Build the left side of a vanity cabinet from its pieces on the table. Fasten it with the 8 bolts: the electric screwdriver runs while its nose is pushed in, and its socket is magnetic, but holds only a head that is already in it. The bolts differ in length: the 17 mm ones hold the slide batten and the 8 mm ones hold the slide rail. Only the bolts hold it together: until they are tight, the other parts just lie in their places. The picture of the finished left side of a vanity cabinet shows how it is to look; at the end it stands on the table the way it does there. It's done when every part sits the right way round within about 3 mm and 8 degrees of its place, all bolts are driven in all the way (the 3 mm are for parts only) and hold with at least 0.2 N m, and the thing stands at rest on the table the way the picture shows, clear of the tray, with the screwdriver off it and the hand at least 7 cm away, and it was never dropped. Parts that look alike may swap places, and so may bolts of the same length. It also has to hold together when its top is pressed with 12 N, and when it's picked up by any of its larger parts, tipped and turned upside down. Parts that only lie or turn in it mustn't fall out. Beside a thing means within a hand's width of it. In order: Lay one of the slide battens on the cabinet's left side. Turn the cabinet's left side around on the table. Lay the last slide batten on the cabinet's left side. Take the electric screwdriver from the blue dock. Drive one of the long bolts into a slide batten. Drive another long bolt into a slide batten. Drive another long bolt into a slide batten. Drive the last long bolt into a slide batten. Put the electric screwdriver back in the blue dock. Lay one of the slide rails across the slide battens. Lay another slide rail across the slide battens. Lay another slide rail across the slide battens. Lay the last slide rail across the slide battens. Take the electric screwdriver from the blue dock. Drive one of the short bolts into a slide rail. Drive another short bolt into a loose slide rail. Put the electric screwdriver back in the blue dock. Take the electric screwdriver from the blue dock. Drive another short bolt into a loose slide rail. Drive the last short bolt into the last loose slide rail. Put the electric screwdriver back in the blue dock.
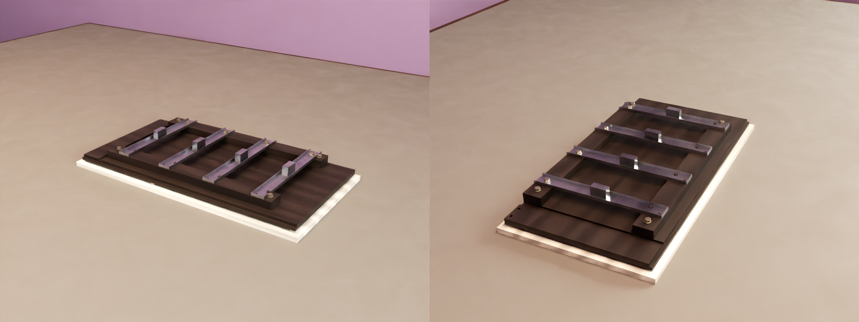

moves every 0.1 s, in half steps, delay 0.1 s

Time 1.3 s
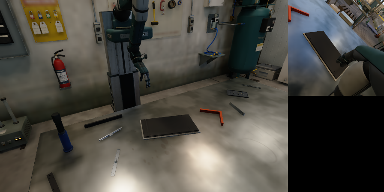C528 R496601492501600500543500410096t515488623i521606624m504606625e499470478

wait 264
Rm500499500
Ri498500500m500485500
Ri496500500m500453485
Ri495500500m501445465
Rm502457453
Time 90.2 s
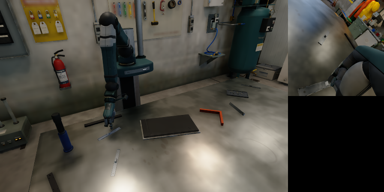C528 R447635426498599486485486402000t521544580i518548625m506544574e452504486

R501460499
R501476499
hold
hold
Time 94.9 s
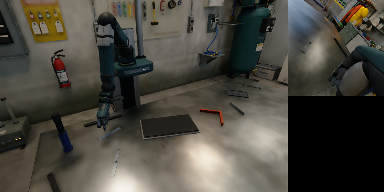C528 R438636412494596472481471406000t521544580i518548625m506544574e449509483

R482532481491502503500
R490534493
R497534497
R500528500
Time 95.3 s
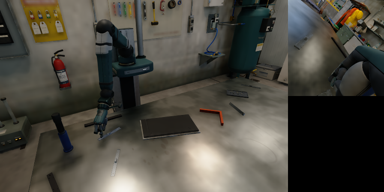C528 R436642410493595470480469407000t521544580i518548625m506544574e447516479

R500516500
hold
hold
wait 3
R500504500
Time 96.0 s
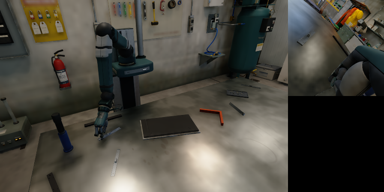C528 R436644410493595470480469407000t521544580i518548625m506544574e447518478

R501512501
R500516503
R500516503
R498512504
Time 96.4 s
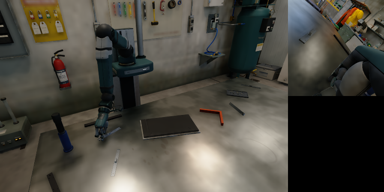C528 R436647411493595470480469407000t521544580i518548625m506544574e447520477

R494506505500502500500
R490506510
R485506514501504499500
R481506523501504499500
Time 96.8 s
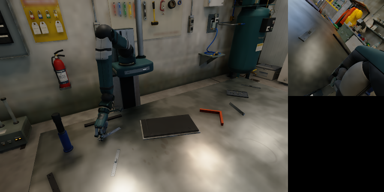C528 R434647412493595469478469408000t521544580i517550625m506544574e446520477

R473506533501506501500
R473506536501506501500i500497499
R479504530501506499500
R488500517i500496499
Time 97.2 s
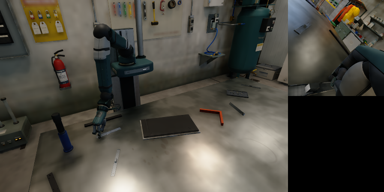C528 R430647418492595469475468409000t521544580i517550625m506544574e443519478

R494494505
R499476499i500497499
R500458497
R500448497i500502501
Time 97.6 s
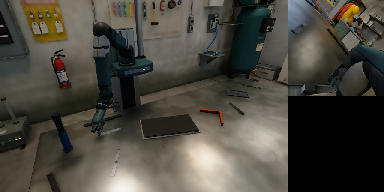C528 R430641418492595470474469408000t521544580i517546624m506544574e443515481

R500450500
R500466500
hold
R500498500
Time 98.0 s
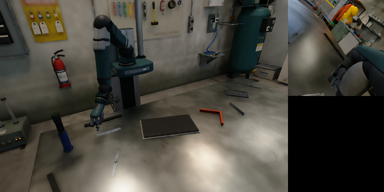C528 R430635419492595470474469408000t521544580i518547624m506544574e444509484

hold
hold
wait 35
R504500502
R517502512503496500500
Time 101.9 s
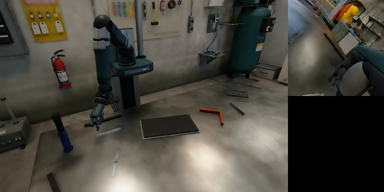C528 R431635419492595470475469408000t521544580i518547624m506544574e444509484

R533502524507494499500
R551500537511490498500
R563498548514488498500
R565500555514488498500
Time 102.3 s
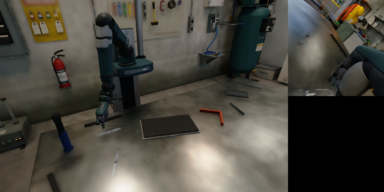C528 R441635427495597478481477404000t521544580i518547624m506544574e449505486

R563504556516488496500
R554510546514490498500
R538518532510492499500
R523526519
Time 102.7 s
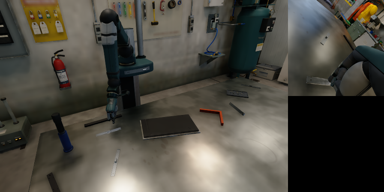C528 R450637436497599485487485402000t521544580i518547624m506544574e454503487

R511532509503498500500
R504532502
R501528499
R501516499
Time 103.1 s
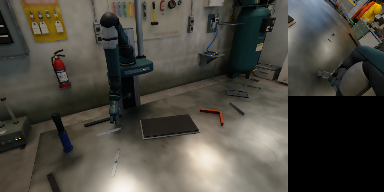C528 R452644437498599486488486402000t521544580i518547624m506544574e454508483

hold
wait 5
R500502500
R501508499
R501512499
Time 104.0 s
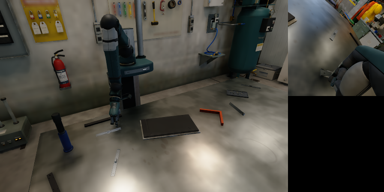C528 R452645437498599486488486402000t521544580i518547624m506544574e454509482

R501512499
R503508497501500499500
R507504493
R509504489500498500500
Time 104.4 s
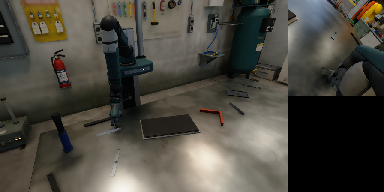C528 R452646436498599486488486402000t521544580i518546624m506544574e454510481

R509504483i499502501
R512502475500496500500
R515502467500496500500i499504501
R516502461500496500500
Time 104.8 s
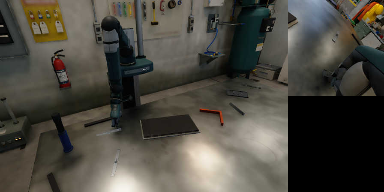C528 R455646431499599486490486401000t521544580i518545623m506544574e456511481

R511502459i499506502
R507502458500498500500
R503504456500498500500i499506502
R500504453
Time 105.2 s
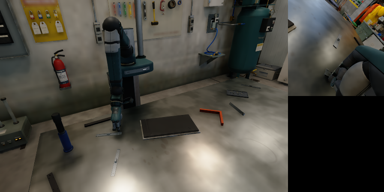C528 R456646424499599486492486401000t521544580i517547624m506544574e457512480

R498504450
R495504450i499506502
R490504454i498507502
R486506458500502500500
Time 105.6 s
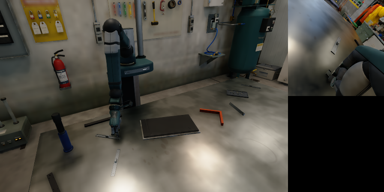C528 R456646414499599486492486401000t521544580i518546624m506544574e457515478

R482504460i498508502
R479504460500504500500i498509503
R474504461500504500500i499504502
R470506462500504500500
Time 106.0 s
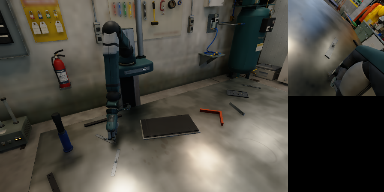C528 R452646405499599487490486401000t521544580i517549625m506544574e455518477

R466506463499504501500i499503500
R464504468500506500500i499502500
R463504472500506500500i499504500
R463504475500506500500i499505501
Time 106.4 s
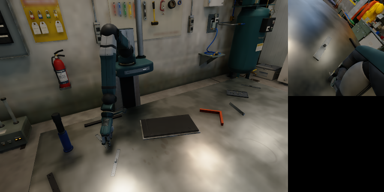C528 R445646398498599487486486402000t521544580i518546624m506544574e452521475

R461504479500506500500
R457502480500506500500
R454502483499508501500
R454502486500508500500i499506501
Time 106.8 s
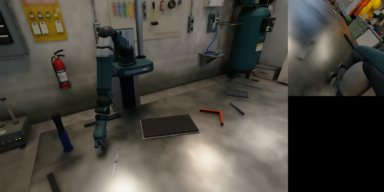C528 R438646394498599487482486402000t521544580i517546624m506544574e448523475

R452502490500508500500i499507501
R452502493500508500500
R451502497499508501500i499507502
R455502498499506501500i498507502
